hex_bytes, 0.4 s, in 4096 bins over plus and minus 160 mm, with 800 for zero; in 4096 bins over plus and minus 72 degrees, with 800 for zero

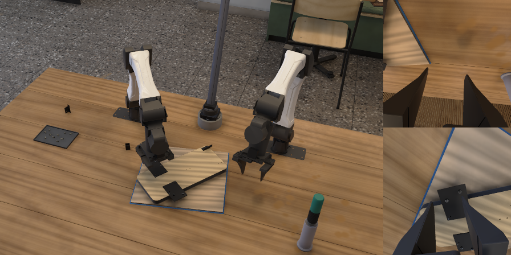R -136 1090 1123, -1 100 0, 87 1 50, 49. L 214 1043 1005, -21 91 -37, 88 1 -48, 63. Camera 1150, 1 64 77, 100 -1 0

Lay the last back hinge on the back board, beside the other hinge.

99B4797D08057FBA16CD6800800800800800800294
